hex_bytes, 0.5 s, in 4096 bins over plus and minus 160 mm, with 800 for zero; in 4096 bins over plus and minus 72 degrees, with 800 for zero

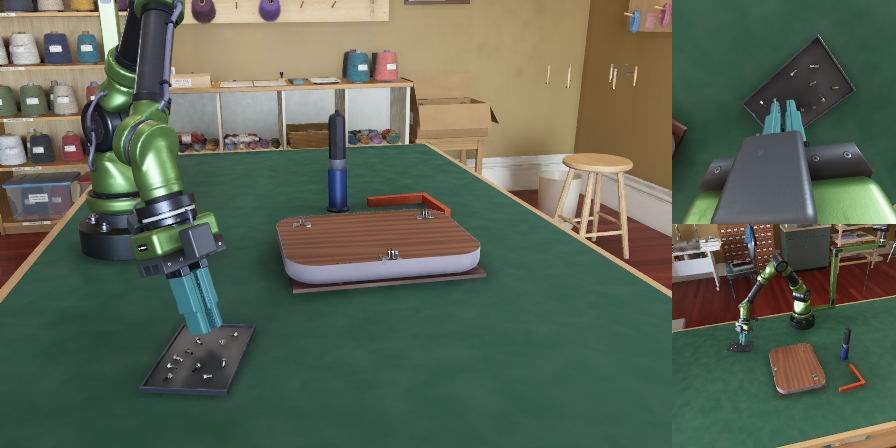R -163 339 657, 27 95 -19, -57 0 -82, 9. Camera 375, 0 32 95, 100 1 0

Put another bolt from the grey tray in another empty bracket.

7E780587F800800800E59
